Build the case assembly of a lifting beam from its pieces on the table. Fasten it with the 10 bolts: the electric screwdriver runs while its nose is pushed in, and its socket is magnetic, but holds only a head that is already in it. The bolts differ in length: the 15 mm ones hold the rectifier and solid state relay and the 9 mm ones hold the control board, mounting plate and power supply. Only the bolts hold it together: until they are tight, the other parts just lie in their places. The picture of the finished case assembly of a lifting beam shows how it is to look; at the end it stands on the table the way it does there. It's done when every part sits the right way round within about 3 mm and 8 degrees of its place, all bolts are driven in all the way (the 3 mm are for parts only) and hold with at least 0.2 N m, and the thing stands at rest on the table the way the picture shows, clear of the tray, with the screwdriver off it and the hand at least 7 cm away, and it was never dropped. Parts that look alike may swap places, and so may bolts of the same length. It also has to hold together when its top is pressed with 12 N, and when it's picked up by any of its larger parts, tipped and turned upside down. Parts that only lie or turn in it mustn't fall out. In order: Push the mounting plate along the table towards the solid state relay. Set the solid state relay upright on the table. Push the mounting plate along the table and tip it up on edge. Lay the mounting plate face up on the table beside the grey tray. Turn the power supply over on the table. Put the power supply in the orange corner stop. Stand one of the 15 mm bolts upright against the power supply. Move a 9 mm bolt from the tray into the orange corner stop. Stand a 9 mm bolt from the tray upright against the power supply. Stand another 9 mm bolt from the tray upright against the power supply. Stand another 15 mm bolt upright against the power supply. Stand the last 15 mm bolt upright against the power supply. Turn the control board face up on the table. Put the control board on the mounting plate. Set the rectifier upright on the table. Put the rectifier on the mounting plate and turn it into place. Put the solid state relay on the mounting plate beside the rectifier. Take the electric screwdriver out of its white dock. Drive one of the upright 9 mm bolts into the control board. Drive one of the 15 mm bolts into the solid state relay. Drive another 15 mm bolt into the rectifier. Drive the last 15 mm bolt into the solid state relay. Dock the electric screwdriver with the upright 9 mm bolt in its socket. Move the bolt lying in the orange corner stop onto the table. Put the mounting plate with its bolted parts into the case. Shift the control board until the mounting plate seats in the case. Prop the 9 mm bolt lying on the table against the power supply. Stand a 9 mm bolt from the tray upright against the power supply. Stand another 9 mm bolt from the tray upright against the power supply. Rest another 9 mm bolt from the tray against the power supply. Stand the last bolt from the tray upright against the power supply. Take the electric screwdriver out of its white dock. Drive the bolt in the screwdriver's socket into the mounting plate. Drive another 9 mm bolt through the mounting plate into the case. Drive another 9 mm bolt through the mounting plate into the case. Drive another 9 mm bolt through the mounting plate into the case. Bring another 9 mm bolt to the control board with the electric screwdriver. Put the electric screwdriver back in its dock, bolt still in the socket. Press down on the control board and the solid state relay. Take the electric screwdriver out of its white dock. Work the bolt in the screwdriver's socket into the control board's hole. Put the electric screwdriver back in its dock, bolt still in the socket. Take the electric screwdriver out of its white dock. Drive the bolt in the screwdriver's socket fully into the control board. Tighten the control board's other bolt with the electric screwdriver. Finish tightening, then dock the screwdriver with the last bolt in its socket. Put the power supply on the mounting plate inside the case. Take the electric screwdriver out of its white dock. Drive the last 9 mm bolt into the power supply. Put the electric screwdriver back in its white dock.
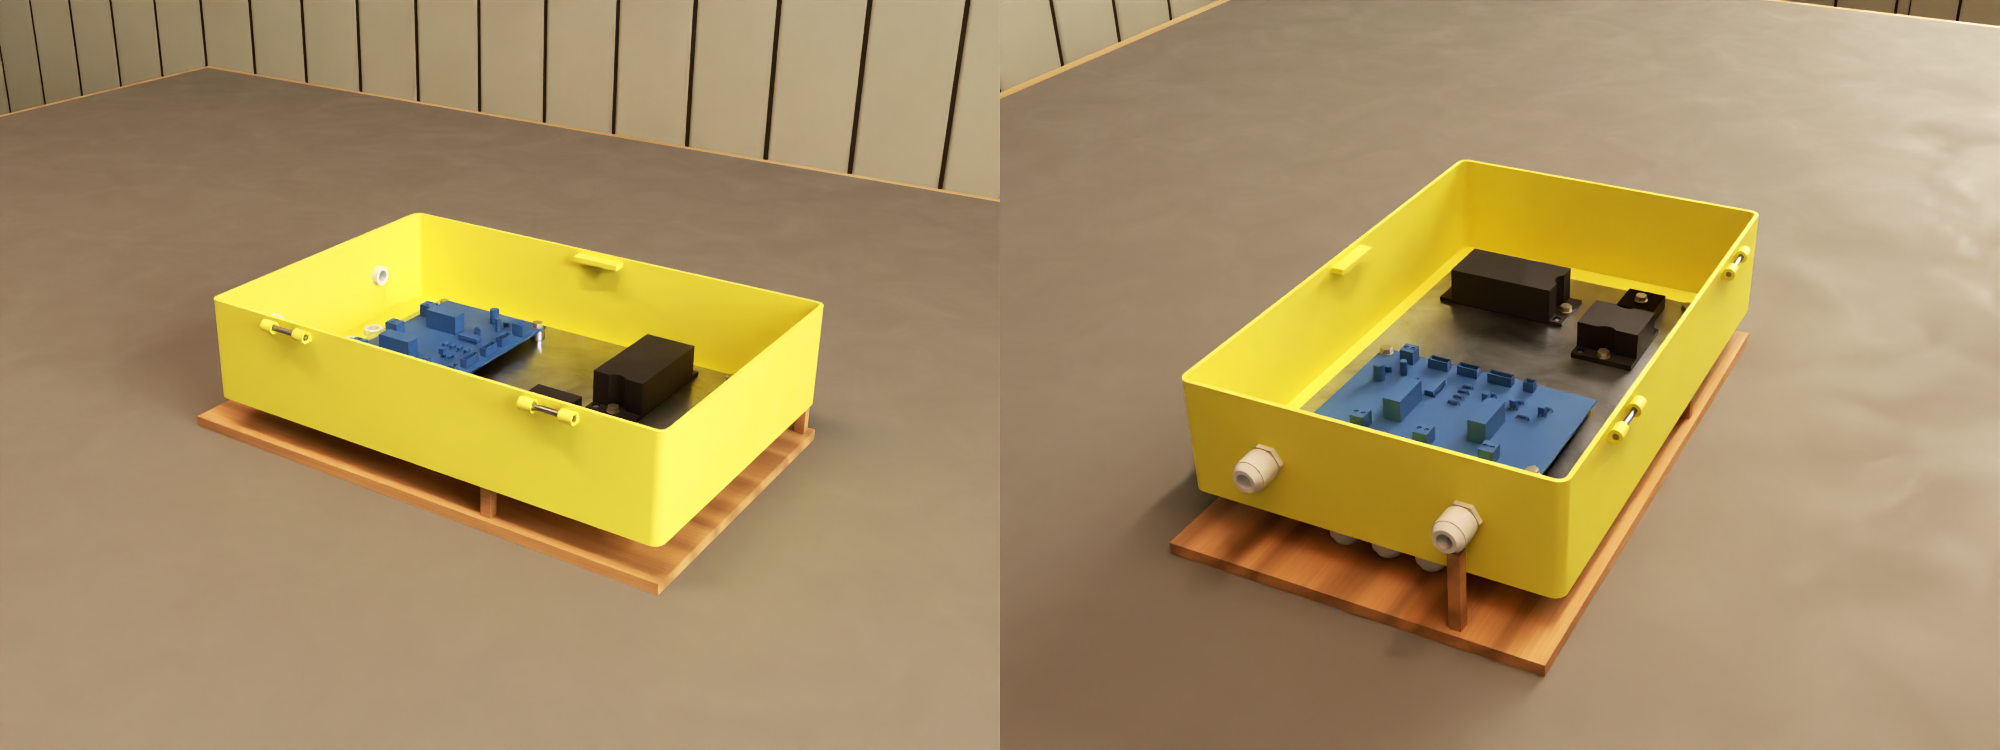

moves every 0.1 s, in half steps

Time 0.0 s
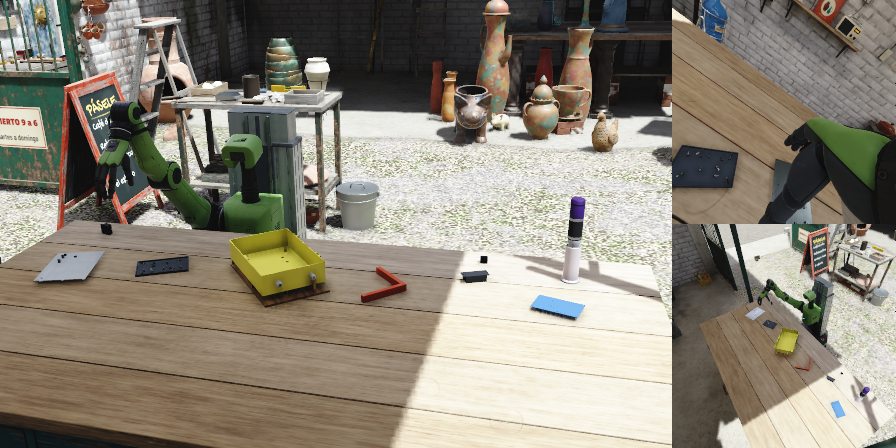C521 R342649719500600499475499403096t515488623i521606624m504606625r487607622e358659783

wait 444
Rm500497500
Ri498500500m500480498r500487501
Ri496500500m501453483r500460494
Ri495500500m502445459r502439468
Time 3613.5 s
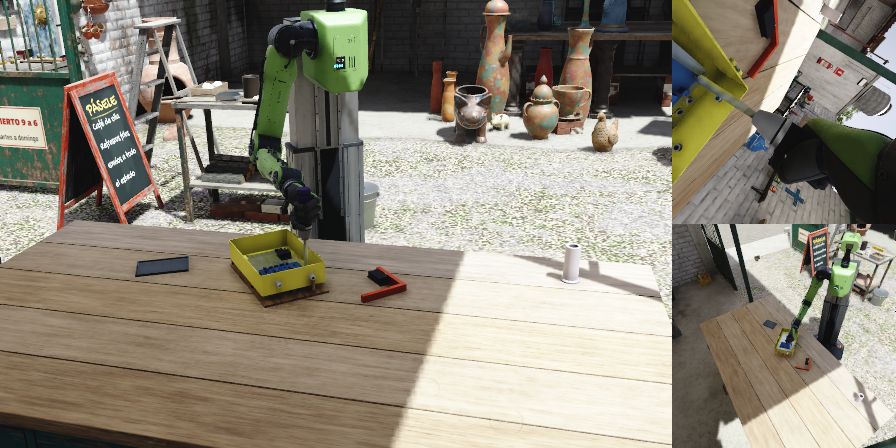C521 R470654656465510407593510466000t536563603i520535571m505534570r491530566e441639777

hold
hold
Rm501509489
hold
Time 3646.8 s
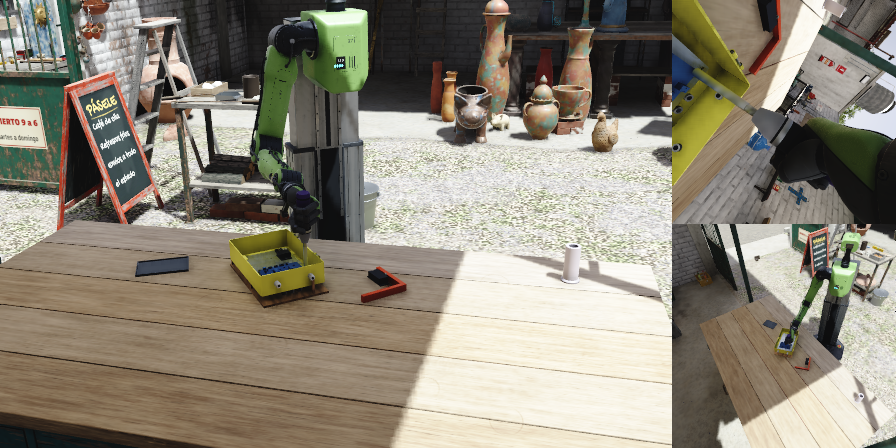C521 R469655652463511408593510465000t535565602i520536571m505535570r491530565e442639774

Ri502509483
Rm500508487r499511489
hold
hold
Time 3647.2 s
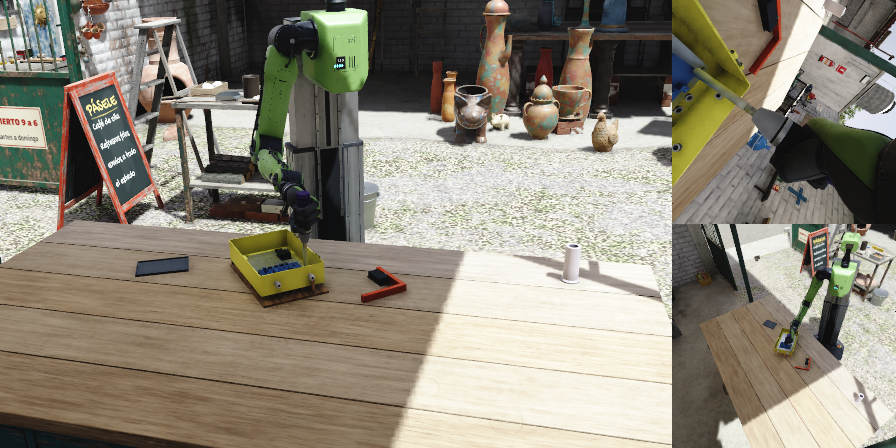C521 R469655652463511408593511465000t535565602i520536571m506535570r491530565e442639774

hold
hold
Rt498510493
hold
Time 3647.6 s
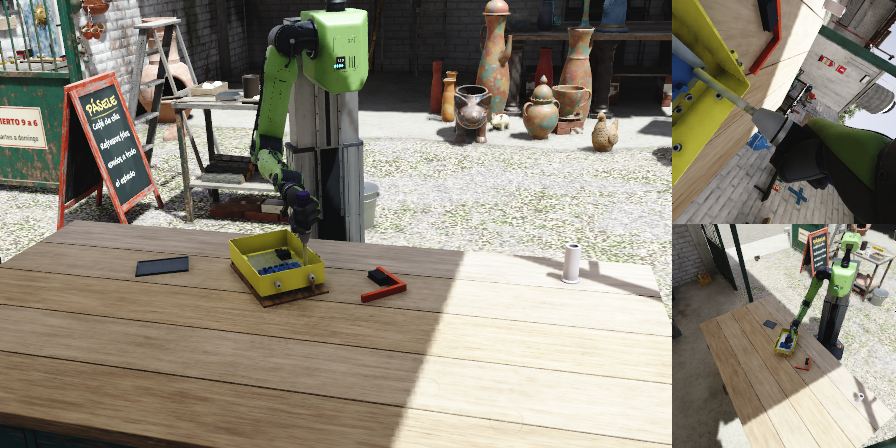C521 R469655652463511408593510465000t536565602i520536571m506535570r491530565e442639774

hold
hold
Ri501509483r498511489
hold
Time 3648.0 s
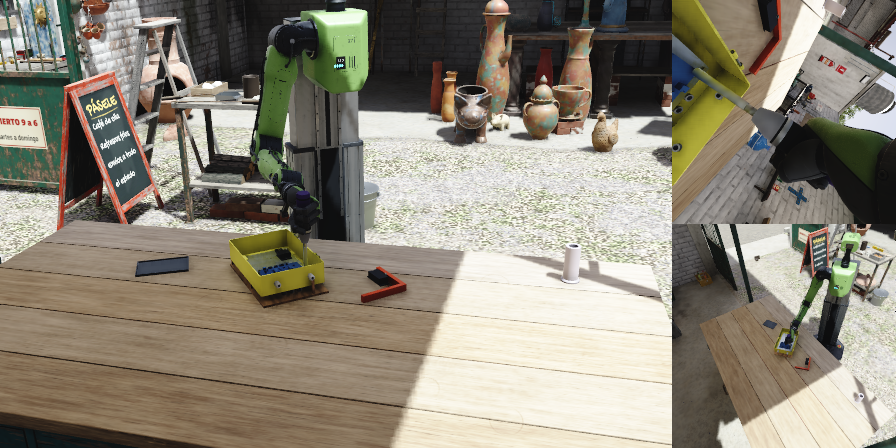C521 R469655652463511408593511465000t536565601i520536571m506535570r491530565e442639774

hold
hold
hold
hold
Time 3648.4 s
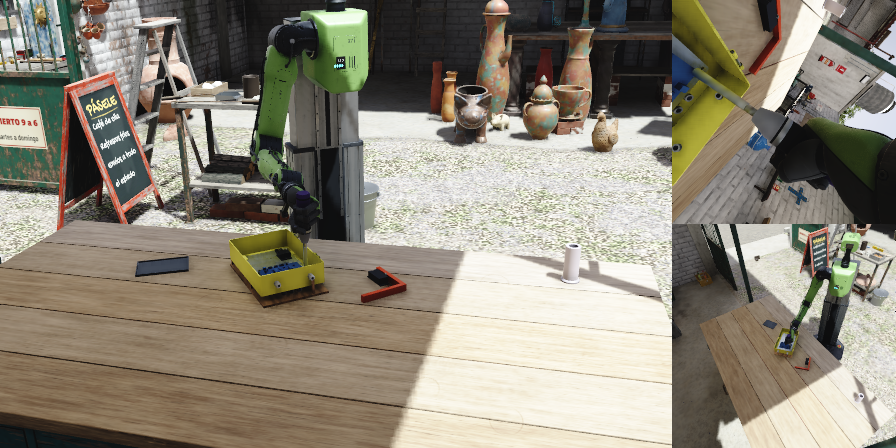C521 R469655652463511408593510465000t536566601i520536571m506535570r491530565e442639774

Rr499511489
Rt498509494i502509483
hold
hold
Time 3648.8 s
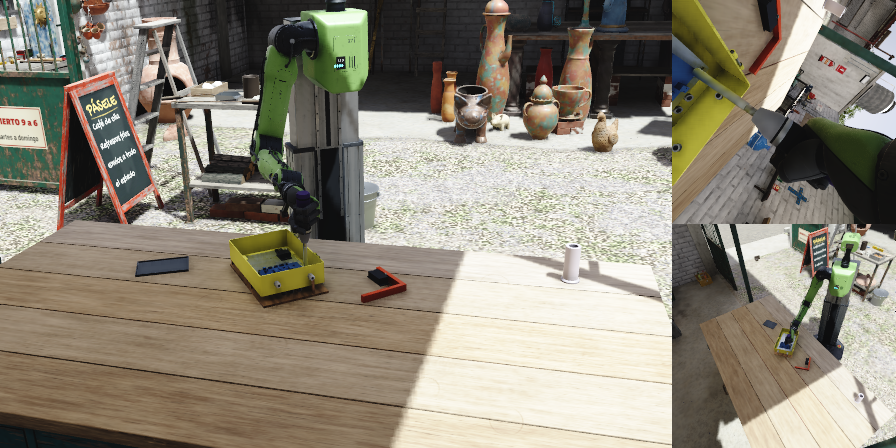C521 R469655652463511408593510465000t536566601i520536571m506535570r491530565e442639774

hold
hold
hold
hold
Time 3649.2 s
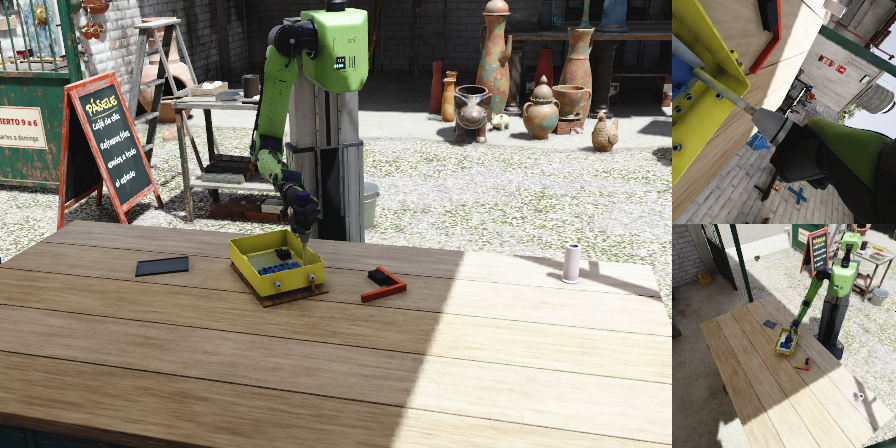C521 R469655652463511408593510465000t536566601i520536571m506535570r491530565e442639774

hold
hold
hold
hold
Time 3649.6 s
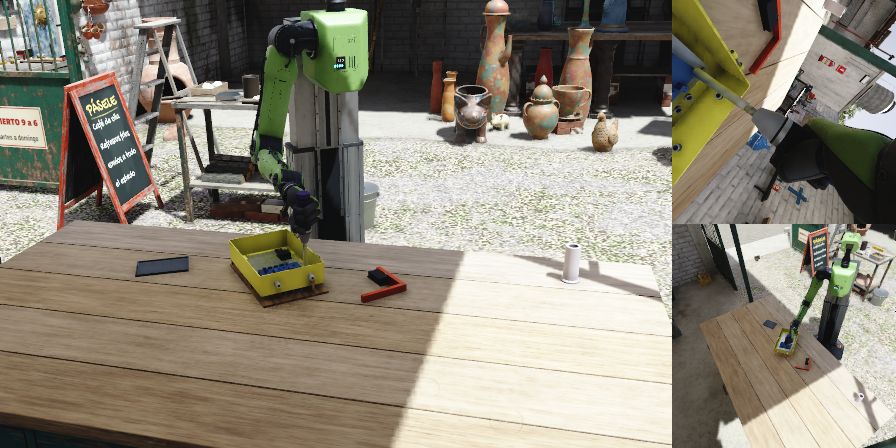C521 R469655652463511408593510465000t536566601i520536571m506535570r491530565e442639774

hold
hold
hold
hold
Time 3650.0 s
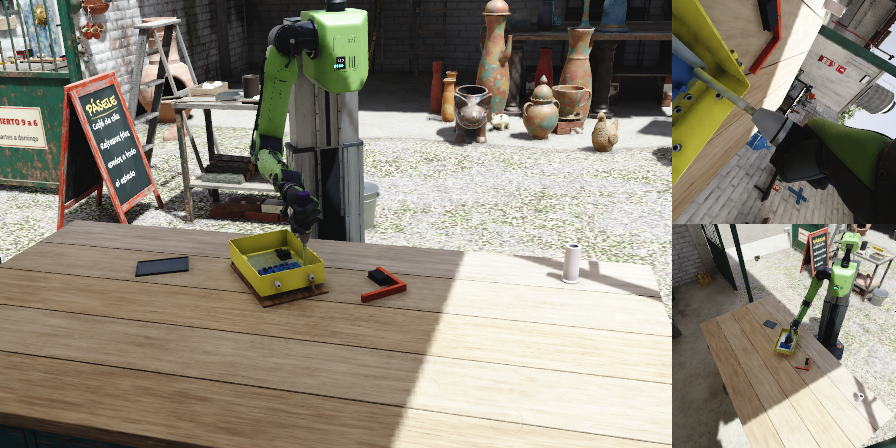C521 R469655652463511408593510465000t536566601i520536571m506535570r491530565e442639774

hold
hold
hold
hold
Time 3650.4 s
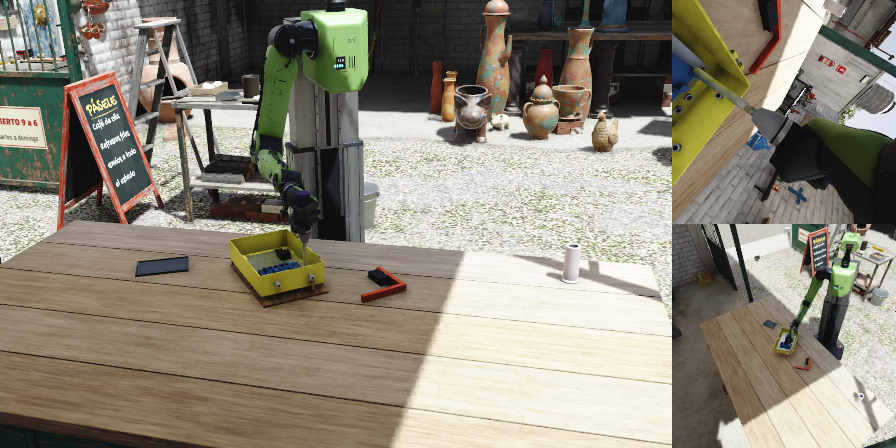C521 R469655652463511408593510465000t536566601i520536571m506535570r491530565e442639774

Rt499509495m499508486
Rr500511489
hold
Rt498509494
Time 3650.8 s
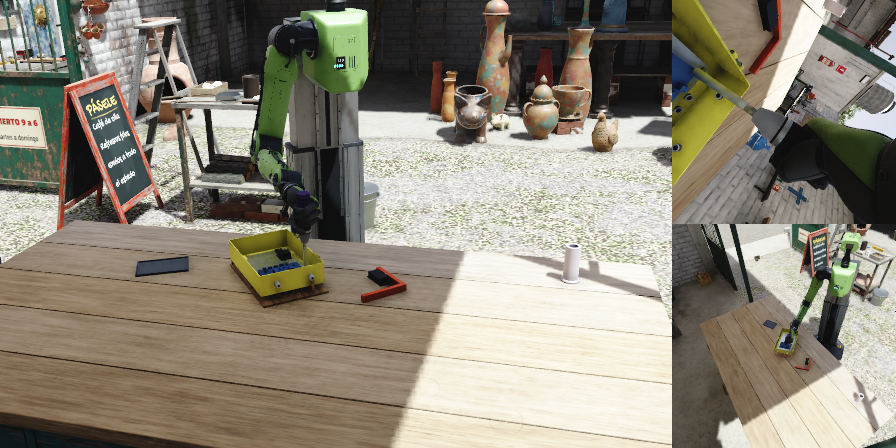C521 R469655652463511408593510465000t536565602i520536571m505534570r491530565e442639774

hold
Rr499511489
hold
Rm500508487
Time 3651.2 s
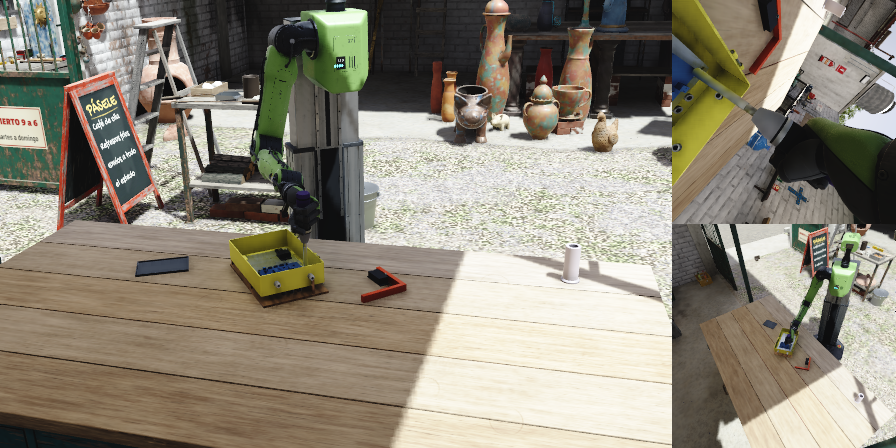C521 R469655652463511408593511465000t536565602i520536571m505534570r491530565e442639774

hold
hold
hold
hold
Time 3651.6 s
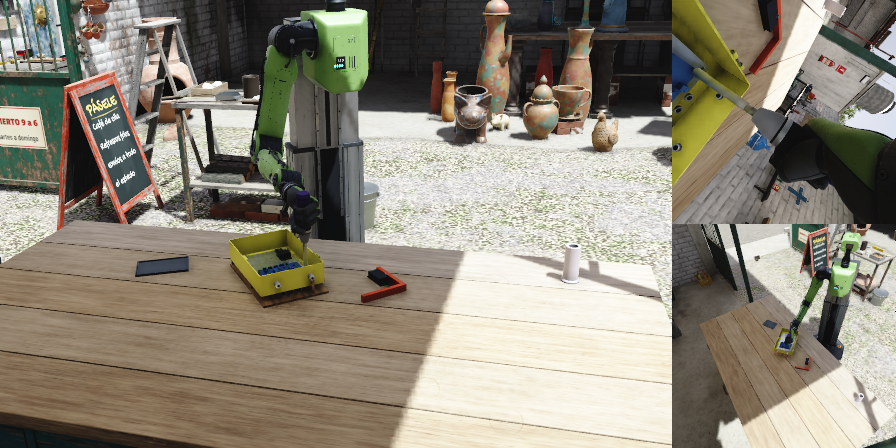C521 R469655652463511408593511465000t536565602i520536571m505534570r491530565e442639774

Rt497509494
hold
Rr498511490
hold
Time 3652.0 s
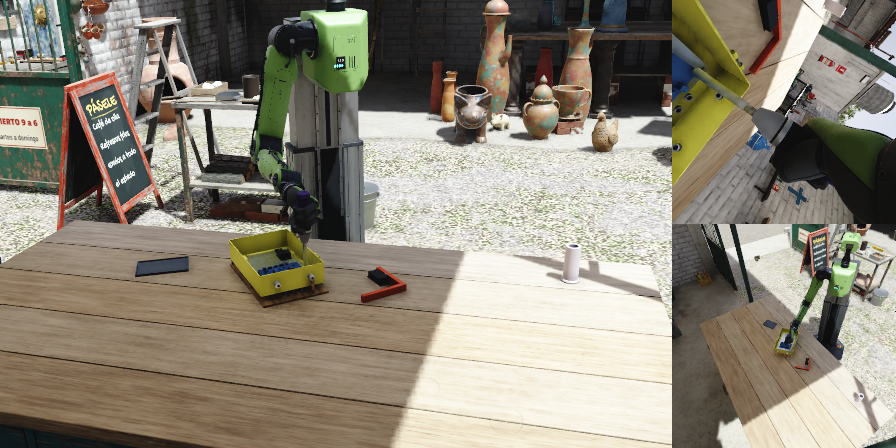C521 R469655652463511408593511465000t536565602i520536571m505534570r491530565e442639774

hold
hold
hold
hold
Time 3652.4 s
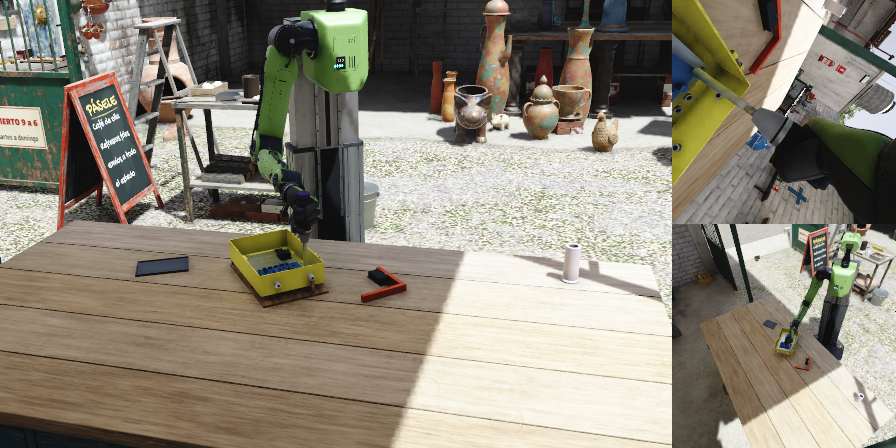C521 R469655652463511408593510465000t536565602i520536571m505534570r491530565e442639774

hold
Rr499511489
hold
hold
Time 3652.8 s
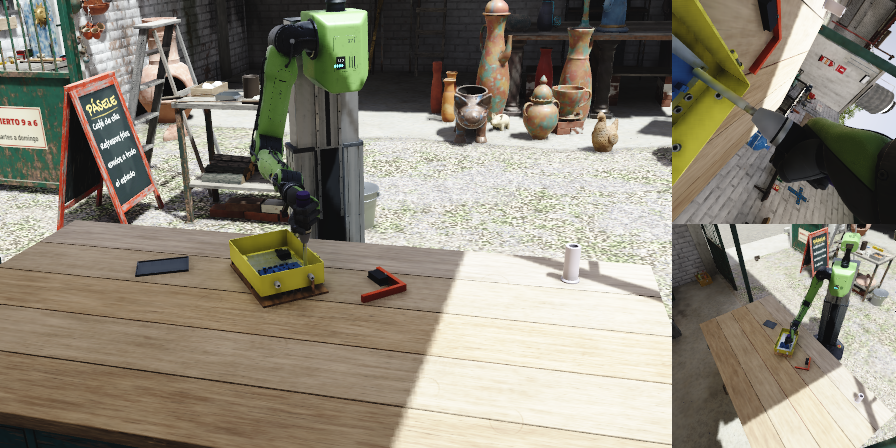C521 R469655652463511408593510465000t536565602i520536571m505534570r491530565e442639774

hold
hold
hold
hold
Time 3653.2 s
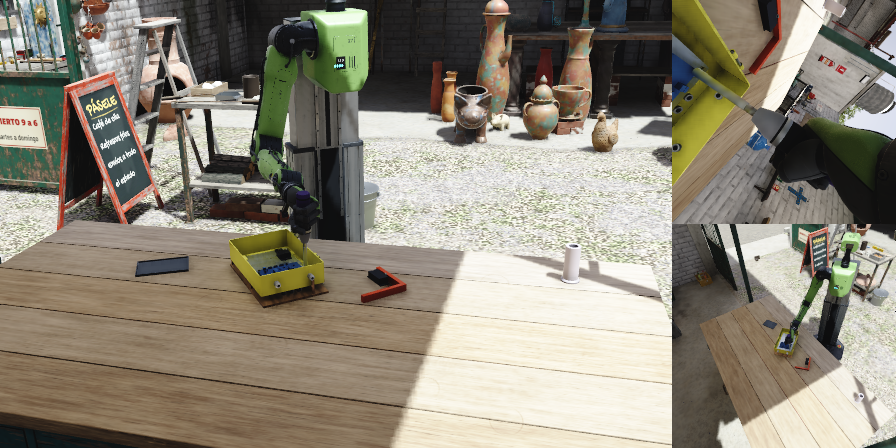C521 R469655652463511408593510465000t536565602i520536571m505534570r491530565e442639774

hold
hold
hold
hold
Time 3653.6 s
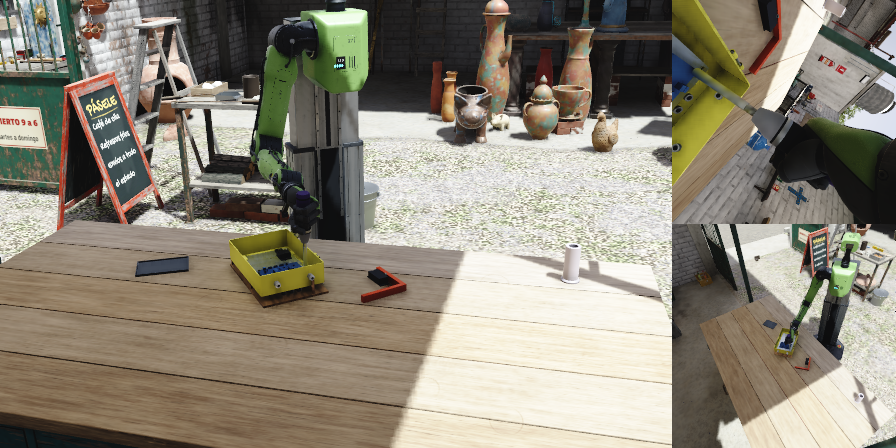C521 R469655652463511408593510465000t536565602i520536571m505534570r491530565e442639774

hold
R500496500i501509483m500508487r500511490
R501496502t498509495
R500498504
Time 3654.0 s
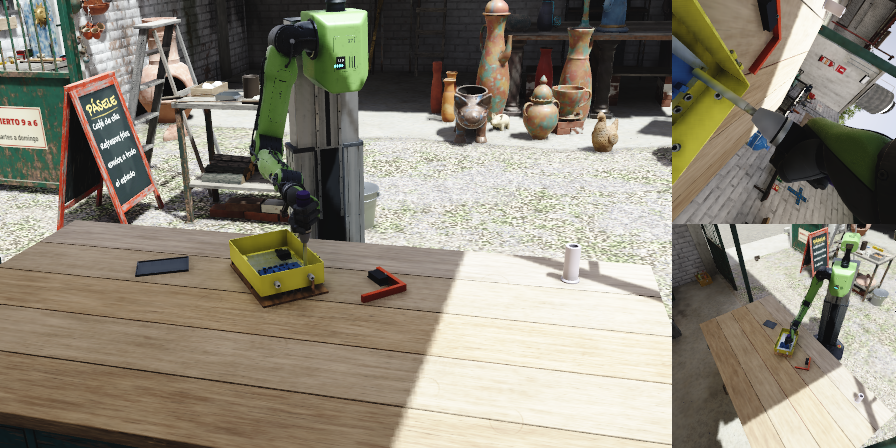C521 R469655652464511408593511465000t536565602i519536571m505534570r491530565e442639774

R501498506
R502498508
R502498508500498500500r499511490
R501500511
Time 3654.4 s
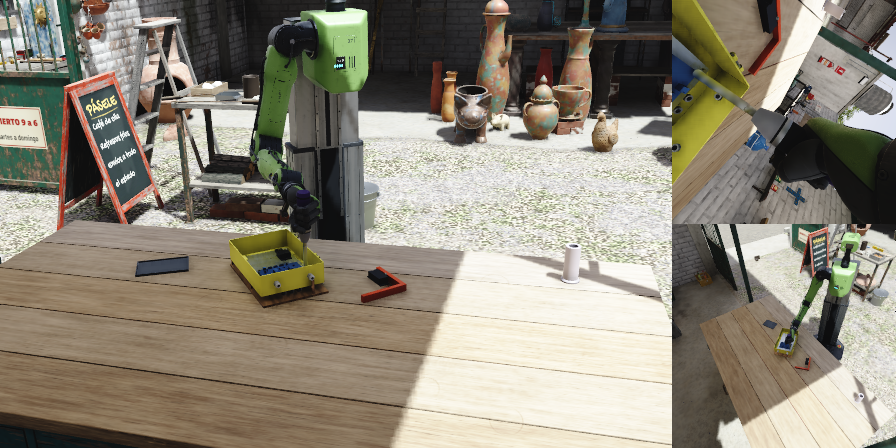C521 R469655653464510407593510465000t536565603i519536571m505534570r491530565e442639775

R502500513
Rt498509493
hold
Ri502509482
